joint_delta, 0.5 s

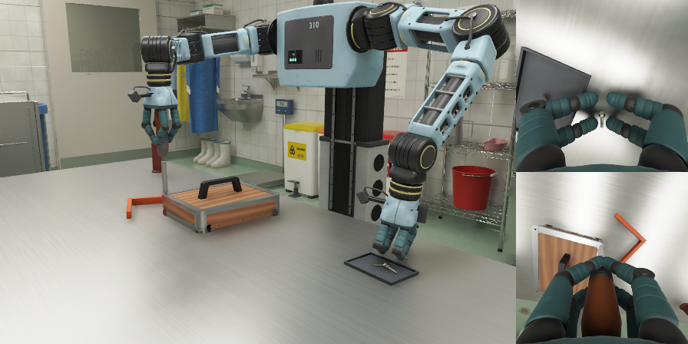R joints 81 19 -86 69 -98 89 -54, 553 -84 201, -1 -2 -100, 24 -97 1, 0, tips 20 -3 129, 19 6 130, -19 5 130, -19 -5 129. L joints 62 82 -108 90 -86 41 -157, 343 472 -3, 4 -11 -99, -94 -33 0, 8, tips 19 13 109, 19 -12 109, -19 -13 109, -19 13 109. Torso joints 747. Base. Camera 1092 961 366, -62 -76 -22, -77 63 -1

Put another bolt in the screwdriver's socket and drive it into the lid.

R501500500501500501501500t498523485i500468476m500468476r500531477 L514528511528481527510501t500500500i500499500m500500500r500501500 B500500500
